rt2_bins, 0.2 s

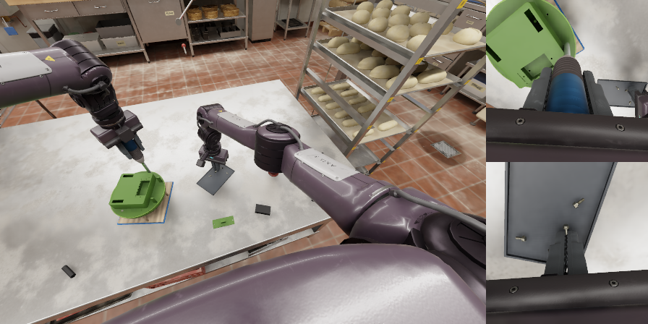R 601 -55 15, -1 0 -100, 58 81 -1, 2. L 596 193 231, 0 1 -100, 58 -82 -1, 34. Base. Head -18 53. Camera 128 -22 678, 57 -19 -80, -31 -95 0

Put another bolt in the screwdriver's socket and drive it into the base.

0 128 128 128 128 128 128 255 128 130 128 128 128 128 254 128 128 128 128 128
